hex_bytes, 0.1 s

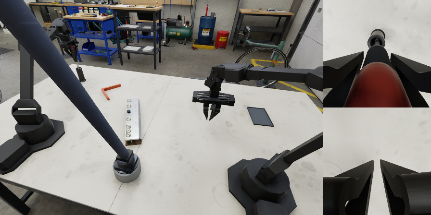R 195 434 508, 0 100 0, -98 0 18, 8. L -574 386 1067, 3 100 5, 2 5 -100, 35. Camera 571, 0 60 80, 100 -1 0

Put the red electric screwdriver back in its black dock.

800800800800800800E017FA7F688E7D97FC7FDA4A
